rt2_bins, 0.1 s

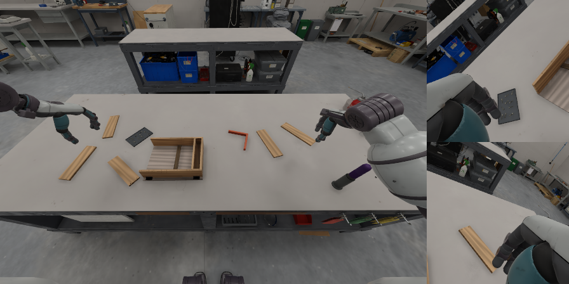R 617 -478 239, 5 -2 -100, 88 -47 5, 43, tips 21 27 153, 30 89 155, 5 90 154. L 592 538 273, -8 6 -99, -95 31 10, 72, tips 21 -12 153, 30 -104 154, 6 -104 154. Base. Head 0 50. Camera 179 0 704, 64 0 -77, 0 -100 0

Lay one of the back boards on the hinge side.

0 128 128 128 128 128 128 164 128 128 128 128 128 128 128 128 128 125 125 111 125 125 118 100 128 128 128 128 128 128 128 128 128 128 128 128 128 128
